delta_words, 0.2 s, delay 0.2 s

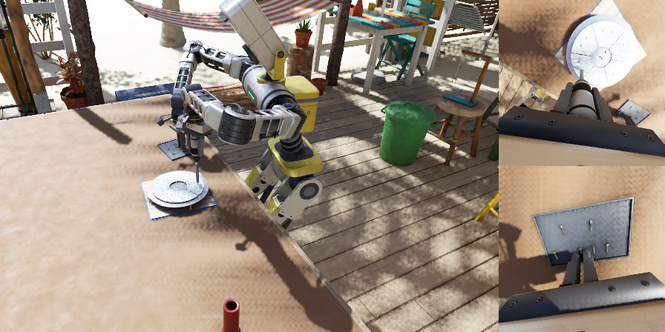R -263 854 1425, 0 100 0, -65 0 76, 7. L -158 687 1116, 0 100 0, -81 0 58, 33. Base. Camera 873, 2 55 83, 100 -4 0

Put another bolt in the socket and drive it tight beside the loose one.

R down 5 open 1 L down 3 near 1 tipaway 0 close 10 B500500500
